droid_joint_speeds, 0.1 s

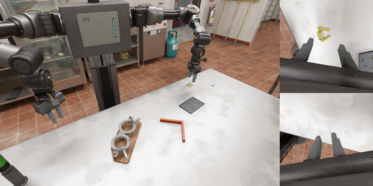R joints 100 45 -117 123 -69 -4 -55, 429 -298 153, 0 0 -100, 65 -76 0, 25. L joints 87 93 -116 109 -62 -9 1, 274 590 73, 0 -1 -100, 97 -22 0, 61. Torso joints 759. Base. Camera 1018 -119 642, -75 29 -59, 38 93 -2

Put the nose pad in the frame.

[0.00, 0.00, 0.00, 0.01, 0.00, -0.01, 0.01, 0.77, -0.02, 0.02, -0.01, -0.04, 0.04, 0.01, -0.06, 0.45, 0.002, 0.000, 0.000, 0.00]
